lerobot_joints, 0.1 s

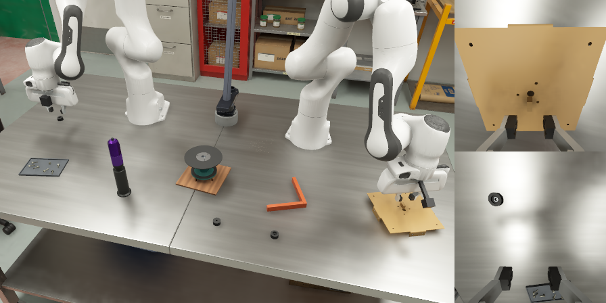R joints -20 -5 -39 166 -9 18 -51, 250 -645 866, 0 1 -100, -1 100 1, 44. L joints -24 19 -17 143 17 19 -37, 390 681 822, 0 0 -100, 34 -94 0, 32. Camera 1357 329 1653, -77 -19 -61, -24 97 1
{"right_j1.pos": -19.7, "right_j2.pos": -4.9, "right_j3.pos": -39.3, "right_j4.pos": 166.2, "right_j5.pos": -8.8, "right_j6.pos": 18.0, "right_j7.pos": -50.9, "right_grip.pos": 55, "left_j1.pos": -24.3, "left_j2.pos": 19.2, "left_j3.pos": -17.1, "left_j4.pos": 143.3, "left_j5.pos": 17.4, "left_j6.pos": 19.3, "left_j7.pos": -37.0, "left_grip.pos": 40}

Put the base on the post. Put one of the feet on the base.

{"right_j1.pos": -20.0, "right_j2.pos": 2.6, "right_j3.pos": -42.6, "right_j4.pos": 164.5, "right_j5.pos": 7.2, "right_j6.pos": 13.7, "right_j7.pos": -69.5, "right_grip.pos": 55, "left_j1.pos": -24.2, "left_j2.pos": 19.1, "left_j3.pos": -17.1, "left_j4.pos": 143.4, "left_j5.pos": 17.3, "left_j6.pos": 19.2, "left_j7.pos": -36.9, "left_grip.pos": 40}
